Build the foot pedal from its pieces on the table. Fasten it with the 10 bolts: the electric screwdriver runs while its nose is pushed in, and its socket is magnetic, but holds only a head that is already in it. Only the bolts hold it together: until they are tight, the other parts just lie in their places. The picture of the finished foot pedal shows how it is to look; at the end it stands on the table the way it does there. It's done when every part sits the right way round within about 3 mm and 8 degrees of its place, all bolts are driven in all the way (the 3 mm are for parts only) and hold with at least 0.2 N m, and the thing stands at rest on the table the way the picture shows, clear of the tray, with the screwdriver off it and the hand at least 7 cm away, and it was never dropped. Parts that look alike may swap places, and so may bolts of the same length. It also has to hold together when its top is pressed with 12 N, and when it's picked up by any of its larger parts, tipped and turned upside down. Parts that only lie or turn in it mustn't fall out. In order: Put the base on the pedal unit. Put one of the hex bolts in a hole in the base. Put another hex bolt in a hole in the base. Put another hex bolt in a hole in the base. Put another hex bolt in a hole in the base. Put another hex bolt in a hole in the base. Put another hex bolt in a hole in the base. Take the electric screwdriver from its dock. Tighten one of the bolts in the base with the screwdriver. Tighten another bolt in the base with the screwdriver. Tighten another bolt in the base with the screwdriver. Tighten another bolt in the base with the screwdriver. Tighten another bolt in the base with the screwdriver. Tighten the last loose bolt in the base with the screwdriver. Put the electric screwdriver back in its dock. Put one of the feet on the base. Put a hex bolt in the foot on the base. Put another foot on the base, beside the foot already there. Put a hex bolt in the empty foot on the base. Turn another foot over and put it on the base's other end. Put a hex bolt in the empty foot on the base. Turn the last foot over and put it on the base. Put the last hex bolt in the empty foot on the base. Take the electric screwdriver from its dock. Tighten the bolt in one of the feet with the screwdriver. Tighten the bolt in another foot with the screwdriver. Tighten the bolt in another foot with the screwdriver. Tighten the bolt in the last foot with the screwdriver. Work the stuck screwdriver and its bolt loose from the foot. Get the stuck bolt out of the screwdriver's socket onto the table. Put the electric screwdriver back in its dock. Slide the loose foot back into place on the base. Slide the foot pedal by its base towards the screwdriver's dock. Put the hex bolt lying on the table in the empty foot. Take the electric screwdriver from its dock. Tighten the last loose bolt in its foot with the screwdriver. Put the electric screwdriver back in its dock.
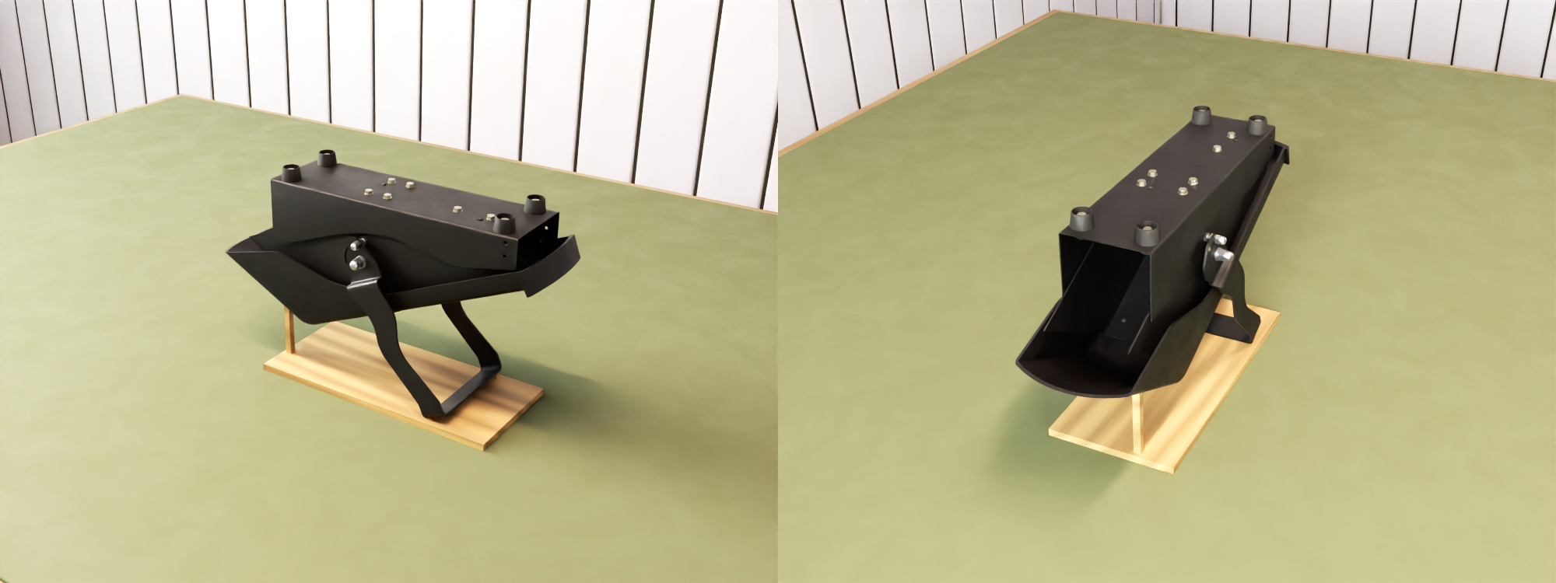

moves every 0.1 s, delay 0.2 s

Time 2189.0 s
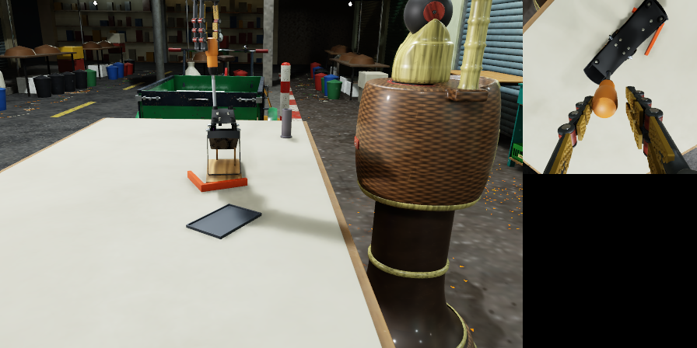C518 R463508584498600501438499422050e555391574

hold
hold
hold
hold
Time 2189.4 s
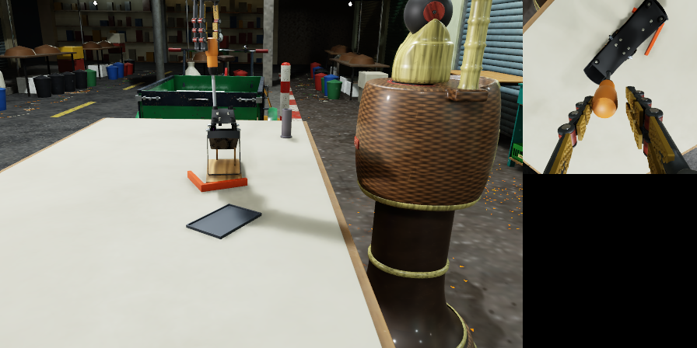C518 R463508584498600501438499422050e555391574

hold
hold
hold
hold
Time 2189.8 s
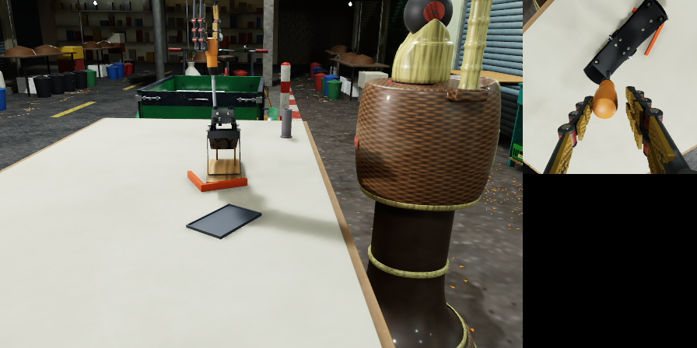C518 R463508584498600501438499422050e555391574

hold
hold
hold
hold
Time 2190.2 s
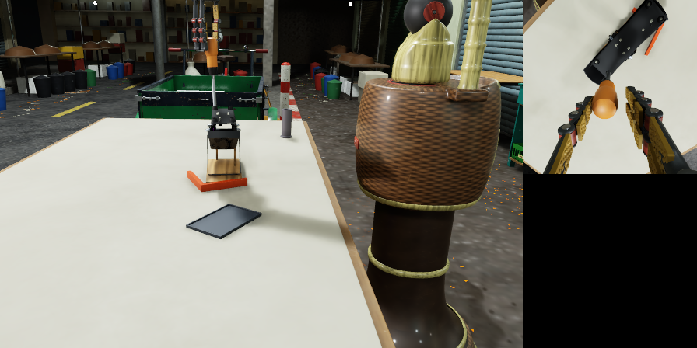C518 R463508584498600501438499422050e555391574

hold
hold
hold
hold
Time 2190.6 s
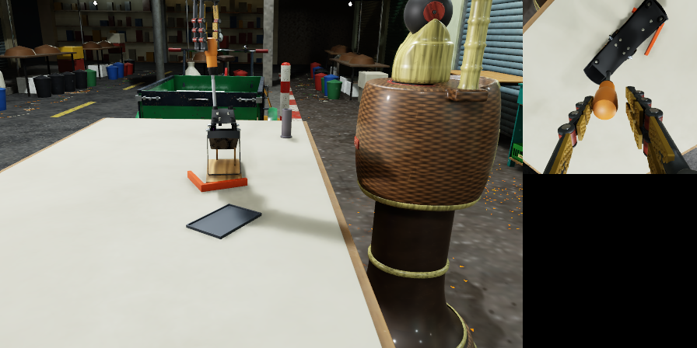C518 R463508584498600501438500422050e555391574

hold
hold
R502498499500494501500
R502498496500486501500
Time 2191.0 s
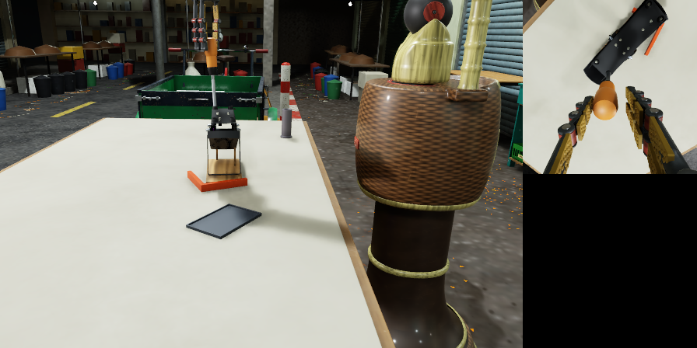C518 R463508584498600501438500422050e555391574

R502498495500481500500
R502499496500480500500
R501499498500480500500
R501499498500480500500
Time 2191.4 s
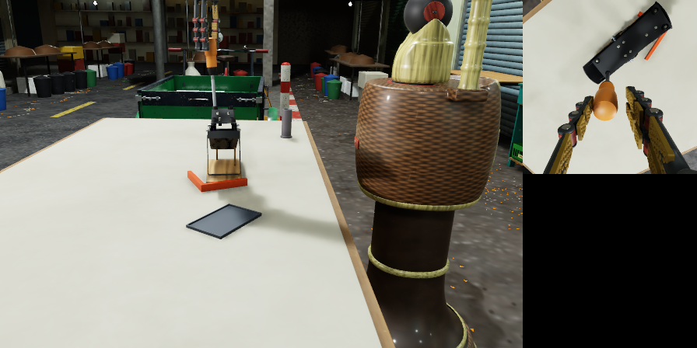C518 R463508583497600501450499413050e556391574

R501499497500480500500
R501499497500480500500
R502498497499480500500
R502498498499480500500
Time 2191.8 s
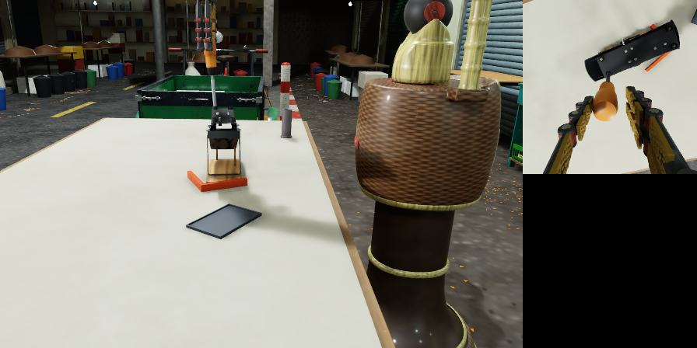C518 R462508583498600500476500403050e556391573

R502498499500486500500
hold
R501498499
hold
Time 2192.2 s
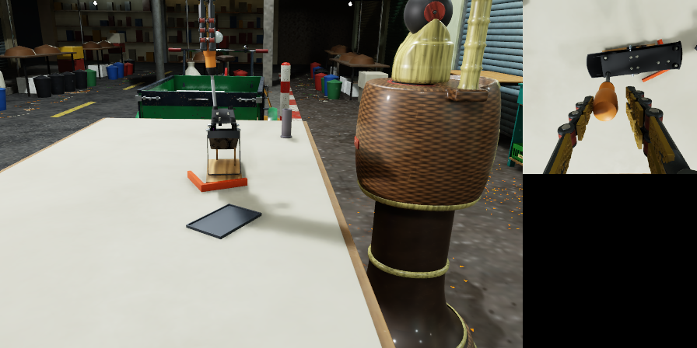C518 R462508582498600499501499400050e556391573

hold
hold
hold
hold
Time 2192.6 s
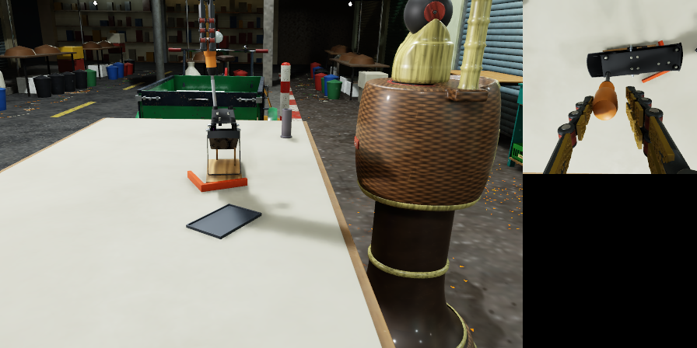C518 R462508582498600500502500400050e556391573

hold
hold
hold
hold
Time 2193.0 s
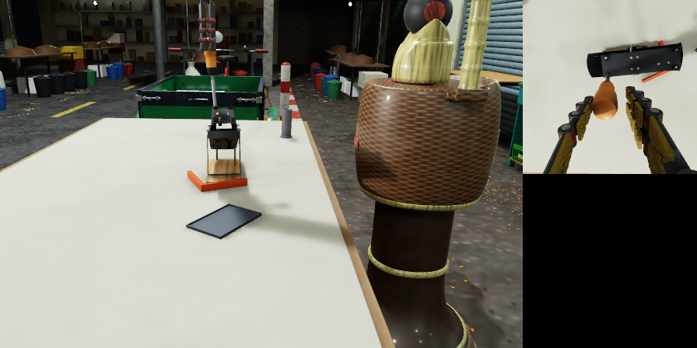C518 R462508582498600500502500400050e556391573

hold
hold
hold
hold
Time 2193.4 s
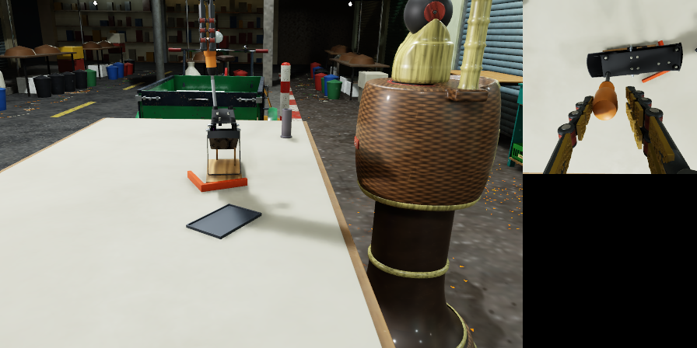C518 R462508582498600500502500400050e556391573

hold
hold
hold
hold
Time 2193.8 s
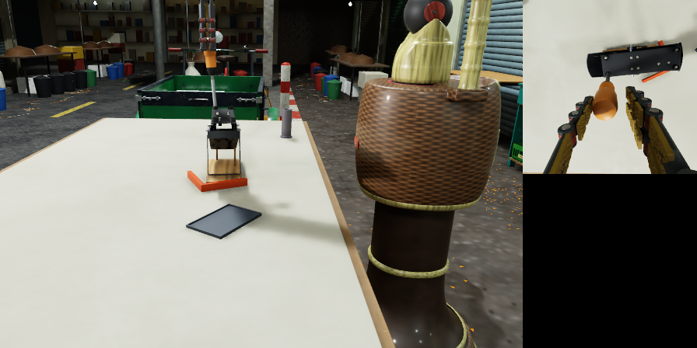C518 R462508582498600500502500400050e556391573

hold
hold
hold
hold
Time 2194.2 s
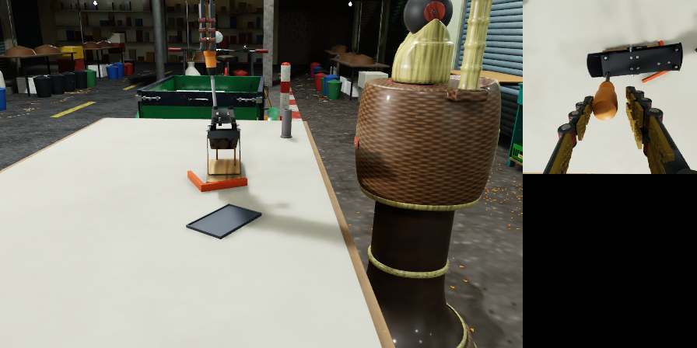C518 R462508582498600500502500400050e556391573

hold
hold
R501498500499494500500
R500498499499486500500
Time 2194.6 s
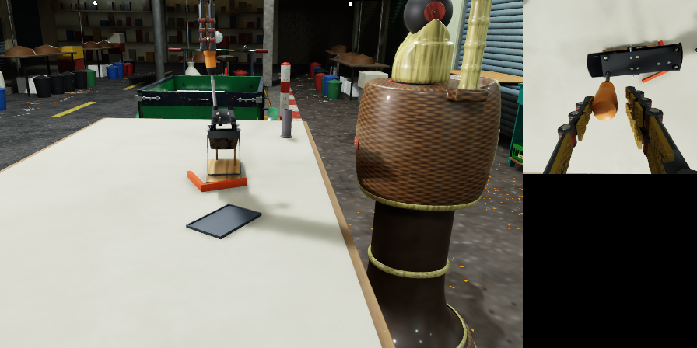C518 R462508582498600500502500400050e556391573

R500499498500481501500
R501499497500480501500
R503499498500480500500
R504499498500480500500
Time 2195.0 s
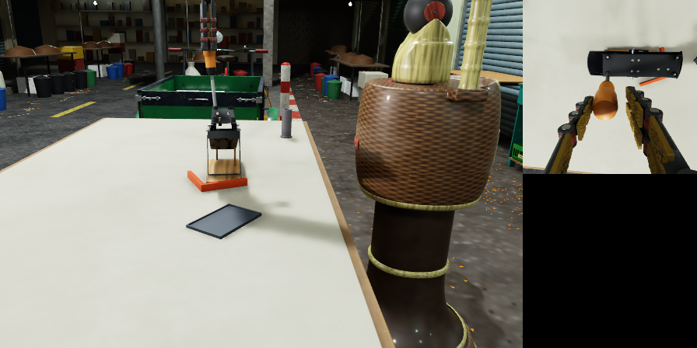C518 R461508582498600499517499402050e556391573

R504499498500480500500
R504499498500480500500
R504498499500480500500
R504498499499480500500
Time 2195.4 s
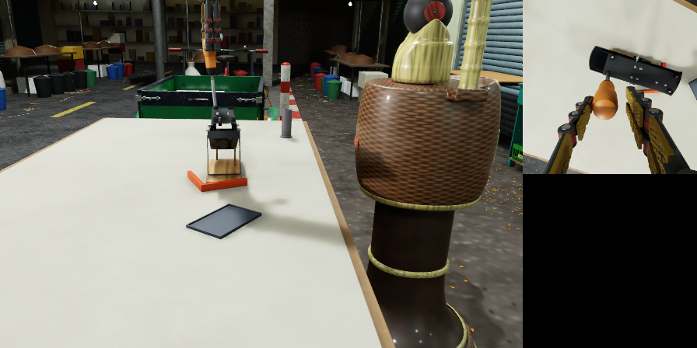C518 R461508580498600499544499410050e557391572

R503498499499486500500
hold
hold
hold
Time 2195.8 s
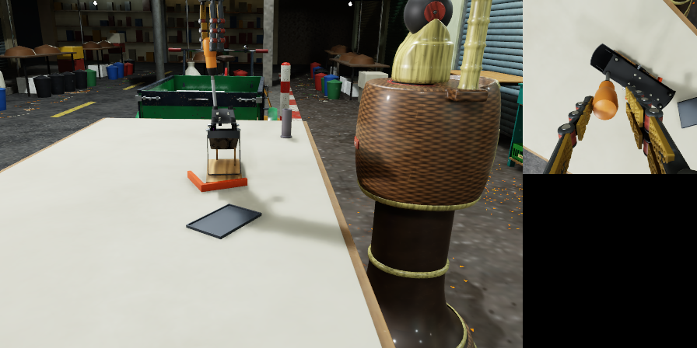C518 R462508580499600498565499424050e557390572

hold
hold
hold
hold
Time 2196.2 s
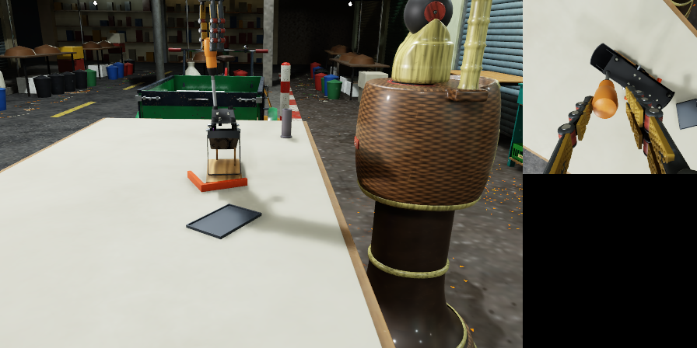C518 R462508580499600498566499425050e557390572

hold
hold
hold
hold
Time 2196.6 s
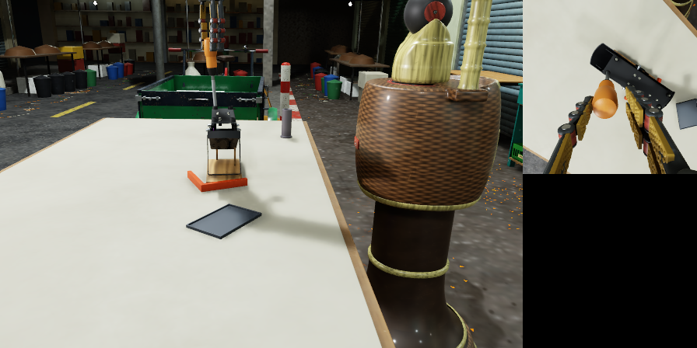C518 R462508580499600498566499425050e557390572

hold
hold
hold
hold
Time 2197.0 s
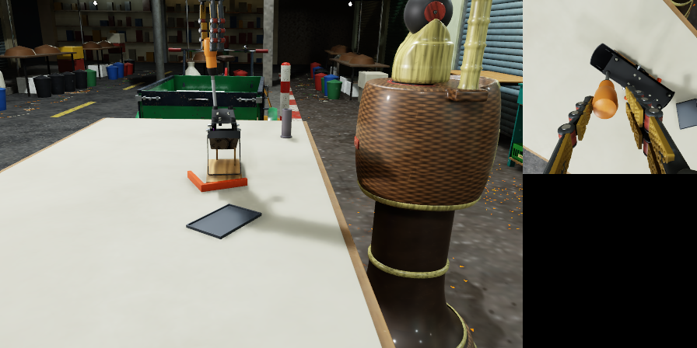C518 R462508580499600498566499425050e557390572

hold
hold
hold
hold
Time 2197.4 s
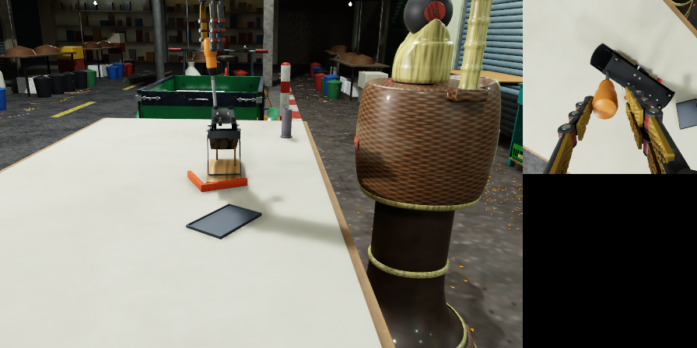C518 R462508580499600498566499425050e557390572

hold
hold
hold
hold
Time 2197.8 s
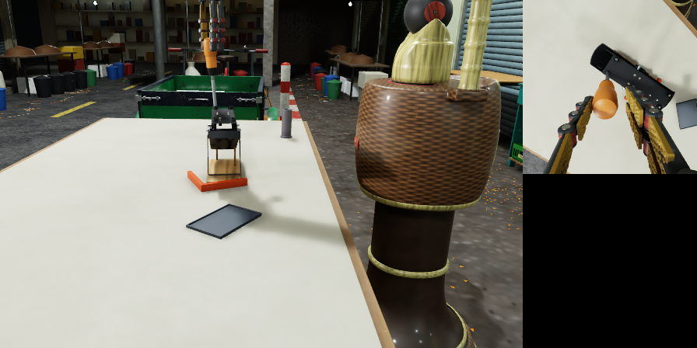C518 R462508580499600498566499425050e557390572

hold
R502499501500500500522
R501499502
R499498503
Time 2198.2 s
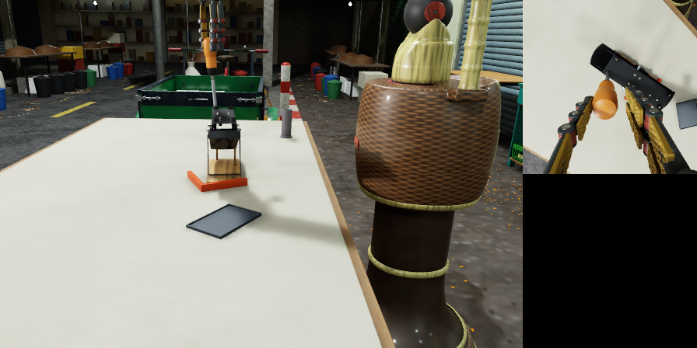C518 R462508580499600498566499425050e557390572

R498498503
hold
R501499502500512500500
R501498501500531500500
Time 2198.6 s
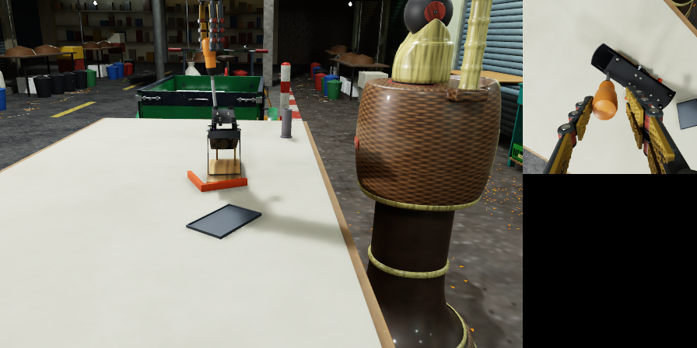C518 R461508580499600498566499425053e556391572

R501498501500545500500
R501498501500550500500
R501498501500550500500
R502498501500550500500
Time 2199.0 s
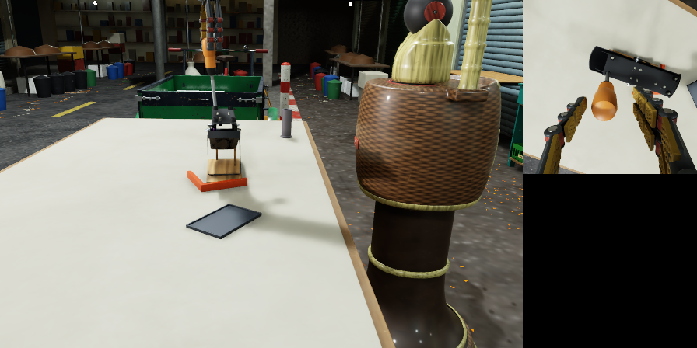C518 R462508581499600498536499407072e556391573

R502498501500550500500
R502498501500550500500
R501498501500550500500
R501499501500550500500
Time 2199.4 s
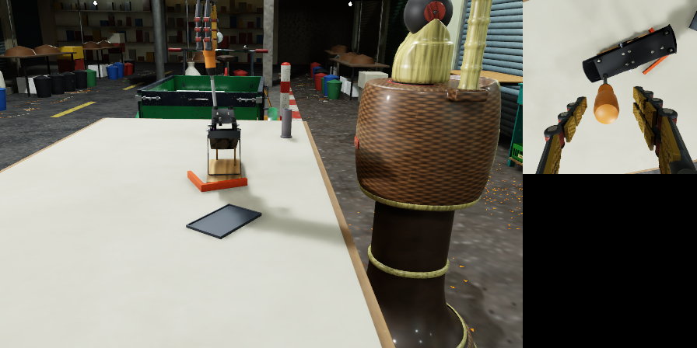C518 R463508580498600500468499405072e557391573

R501499501500551500500
R501498501500551501500
R501498501500550501500
R502498500500550500500
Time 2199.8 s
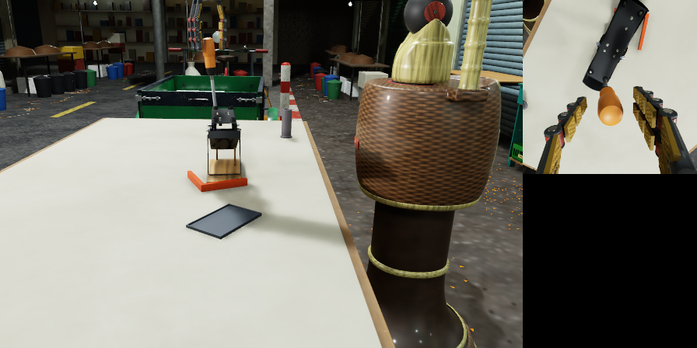C518 R464508579498600502414500449072e556391573

R502498500500550500500
R501498501500550500500e492500500
R501499501500550500500
R501498501500550500478
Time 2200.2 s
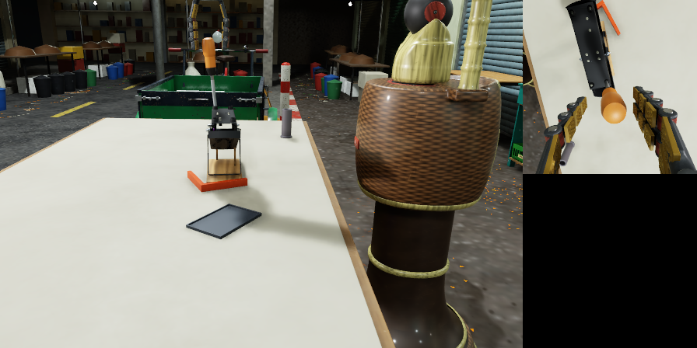C518 R464508578500600503401499516072e557391572

R502500500500538500500
R501498501500519500500
hold
hold
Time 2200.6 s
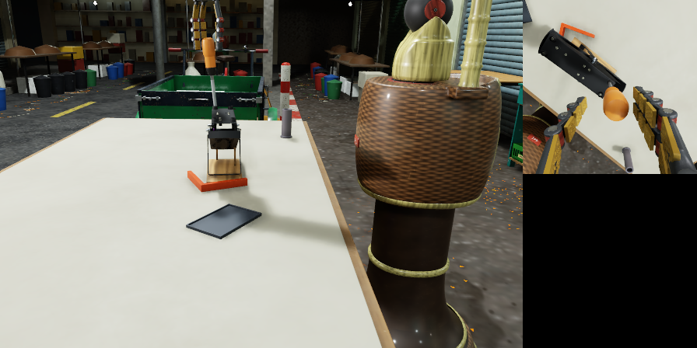C518 R463508577502600503431499572072e556390572

R502499501500500501500
hold
hold
hold
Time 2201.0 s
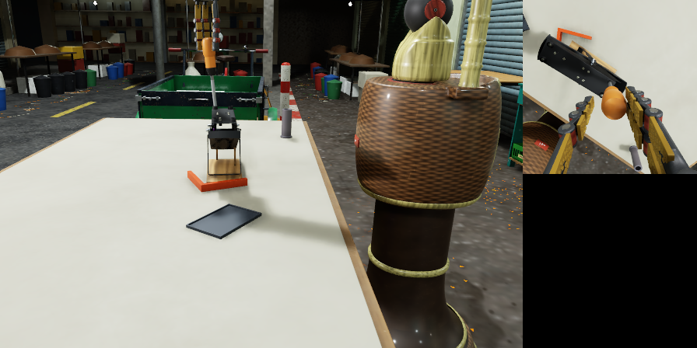C518 R463508577501600503434499575050e556390572

hold
hold
hold
hold
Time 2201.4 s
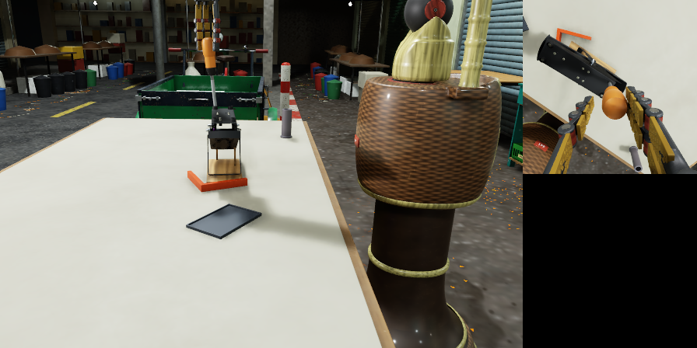C518 R463508577501600503434498575050e556390572

hold
hold
hold
hold
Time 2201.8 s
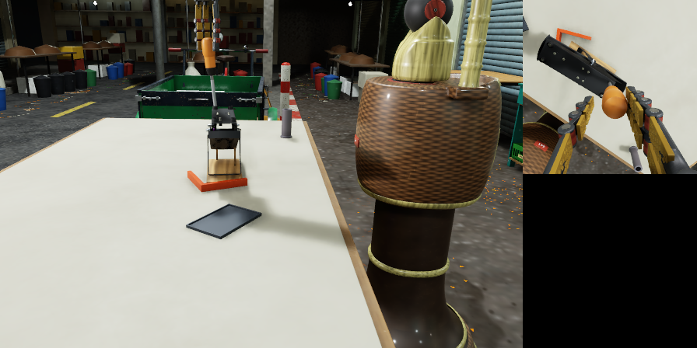C518 R463508577501600503434498575050e556390572

hold
hold
hold
hold
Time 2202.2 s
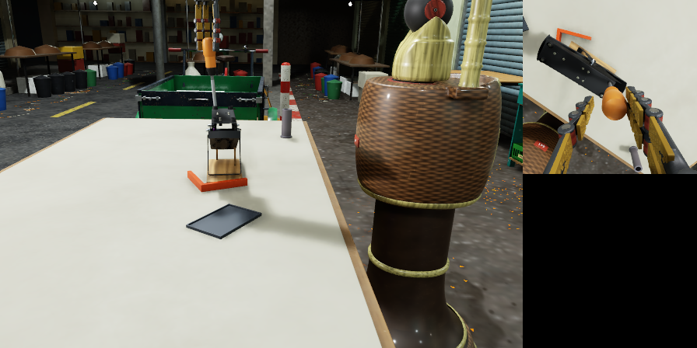C518 R463508577501600503434498575050e556390572

hold
hold
hold
hold
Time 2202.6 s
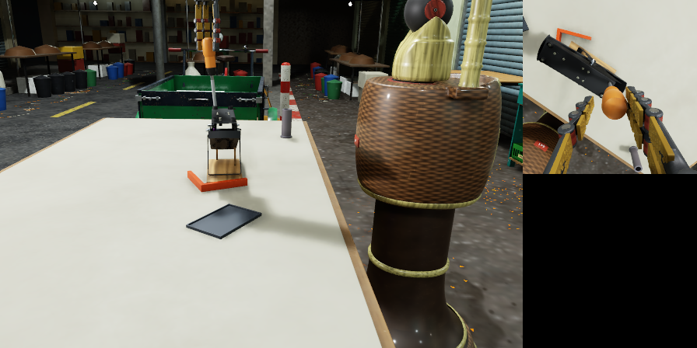C518 R463508577501600503434498575050e556390572

hold
hold
hold
hold
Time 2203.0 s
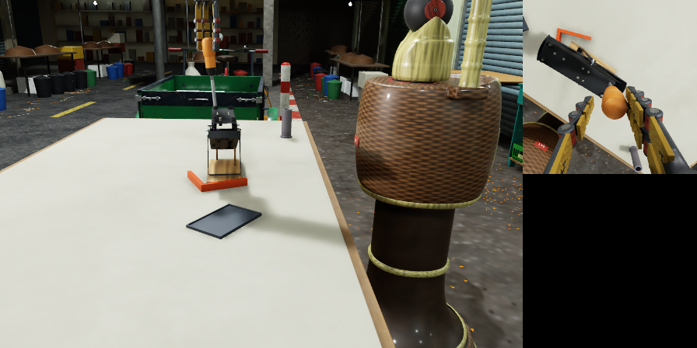C518 R463508577501600503434498575050e556390572

hold
hold
hold
hold
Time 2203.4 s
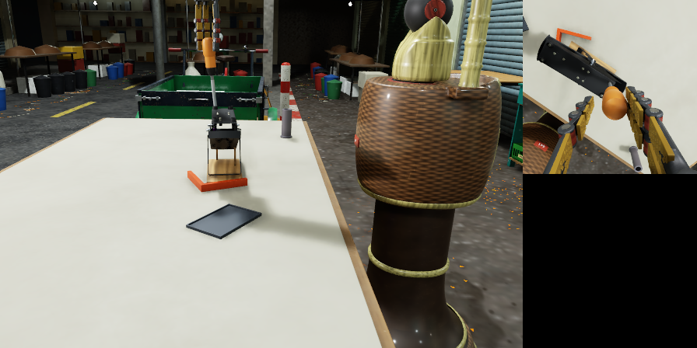C518 R463508577501600503434498575050e556390572

hold
hold
hold
hold
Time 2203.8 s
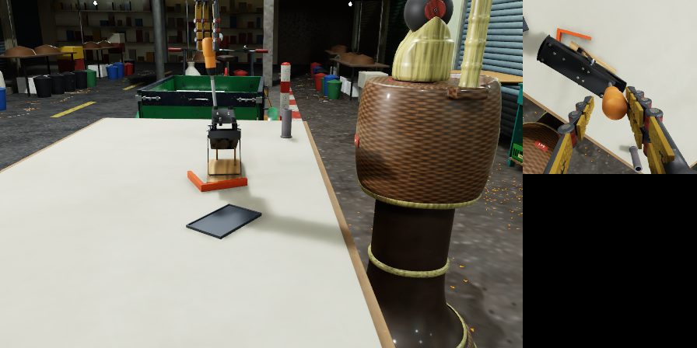C518 R463508577501600503434498575050e556390572

hold
hold
hold
hold
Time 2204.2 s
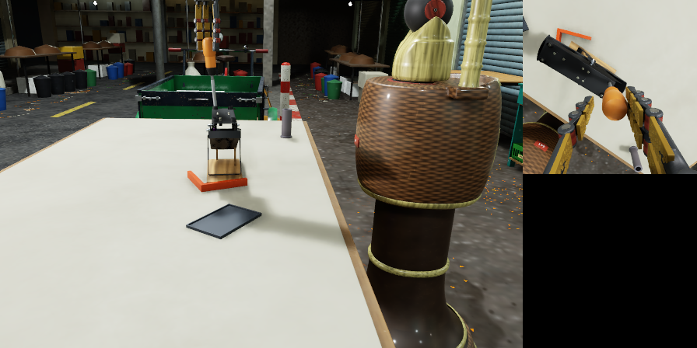C518 R463508577501600503434498575050e556390572

hold
hold
hold
hold
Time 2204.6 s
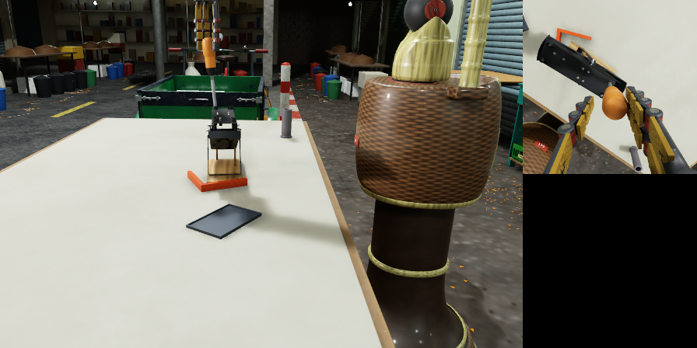C518 R463508577501600503434498575050e556390572

hold
hold
hold
hold
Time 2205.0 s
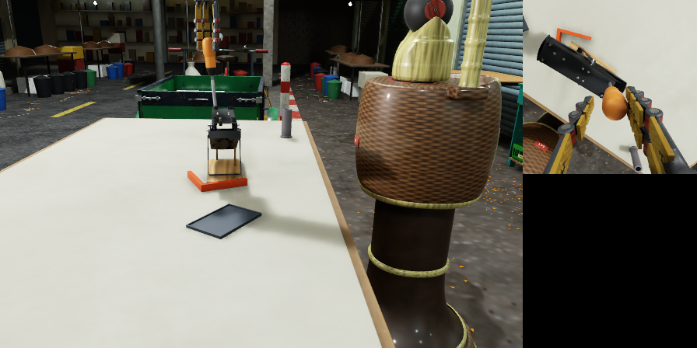C518 R463508577501600503434498575050e556390572

hold
hold
hold
hold
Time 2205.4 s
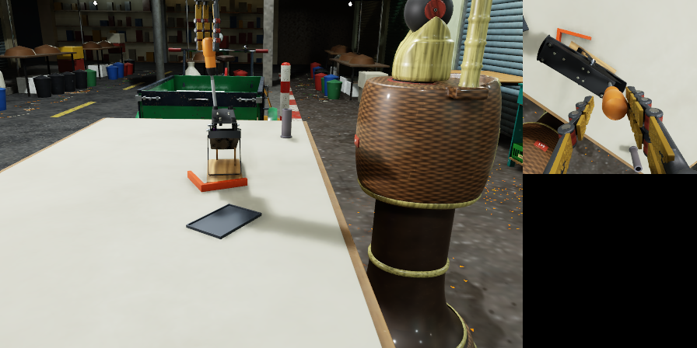C518 R463508577501600503434498575050e556390572

hold
hold
hold
hold
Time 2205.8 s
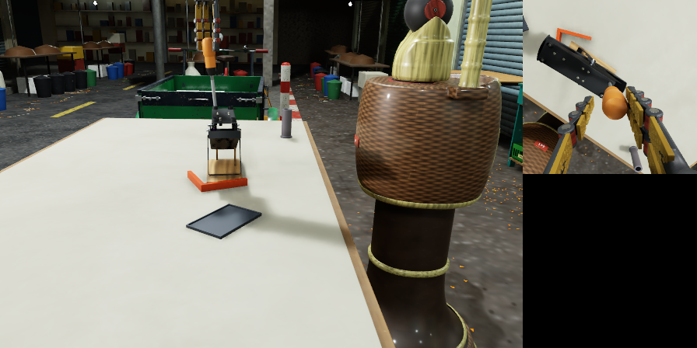C518 R463508577501600503434498575050e556390572

hold
hold
hold
hold
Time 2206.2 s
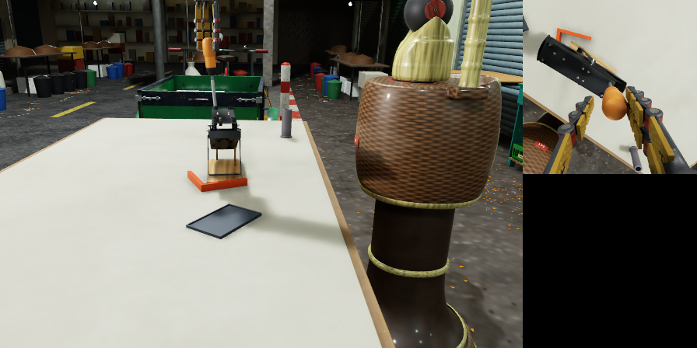C518 R463508577501600503434498575050e556390572

hold
hold
hold
hold
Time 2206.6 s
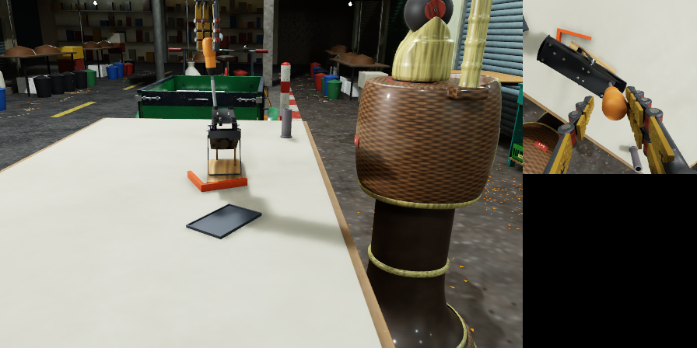C518 R463508577501600503434498575050e556390572

hold
hold
hold
hold
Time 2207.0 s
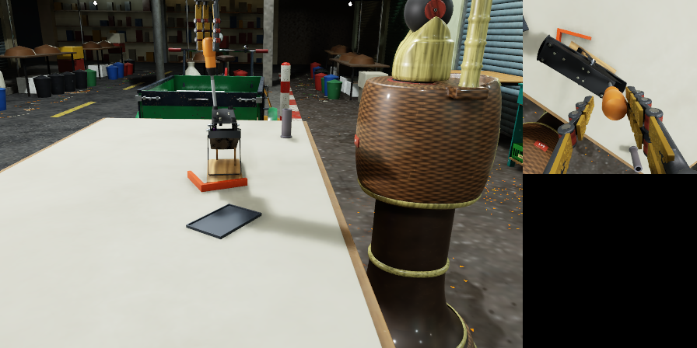C518 R463508577501600503434498575050e556390572

hold
hold
hold
hold
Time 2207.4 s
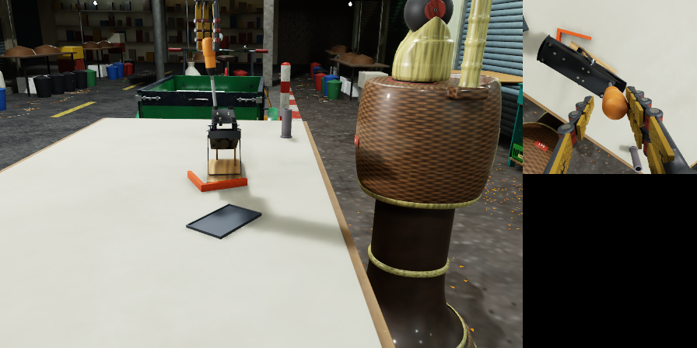C518 R463508577501600503434498575050e556390572

R501498500500499500500
R504498498500492500500
R506498496500485500500
R507498497500481500500
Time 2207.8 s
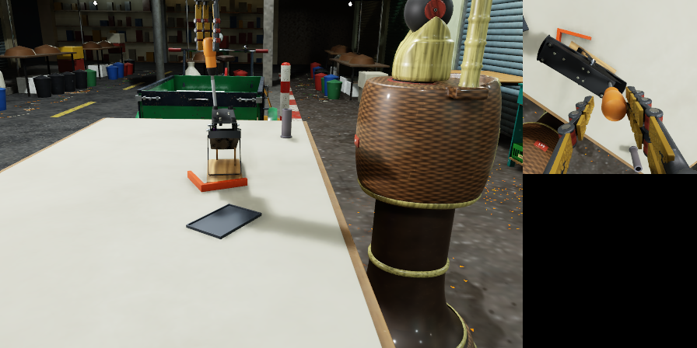C518 R463508577501600503434498575050e556390572

R505498499500480500500
R505499500500480500500
R504499501500480500500
R505499500500480500500
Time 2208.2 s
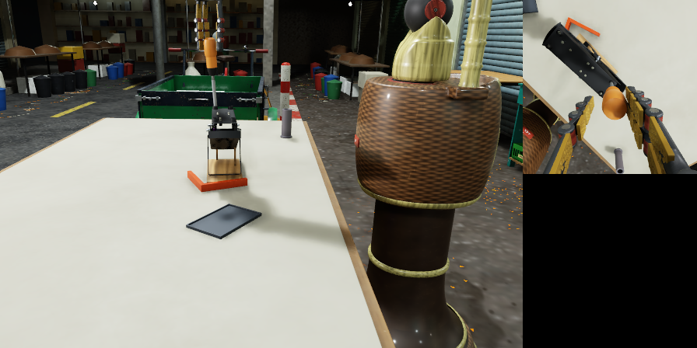C518 R465508576500600504418498558050e558389572

R505498500499480499500
R505498500499480499500
R504498501500481500500
R503499501500488500500
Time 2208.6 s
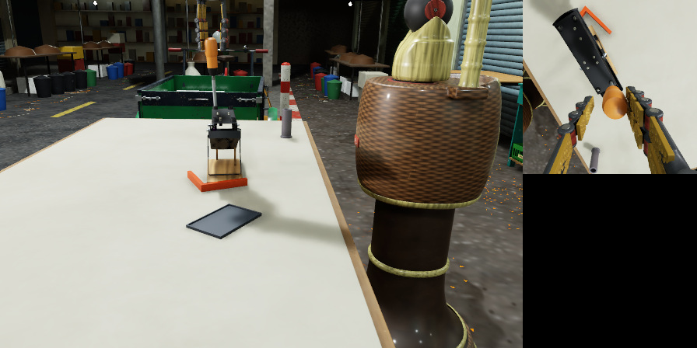C518 R467508576500600504405499533050e559389572

R502499500500495500500
hold
R502499500
hold
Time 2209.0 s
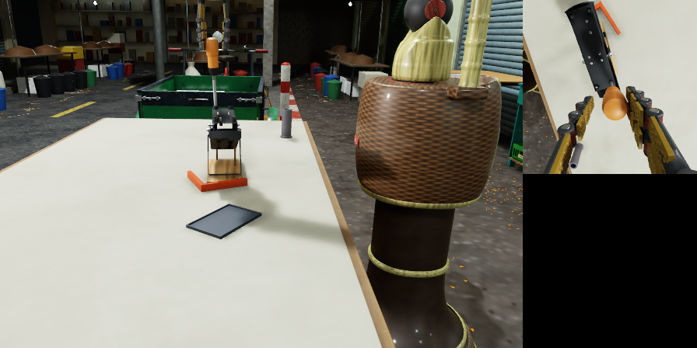C518 R467508577499600504401499515050e559389572

hold
hold
hold
hold
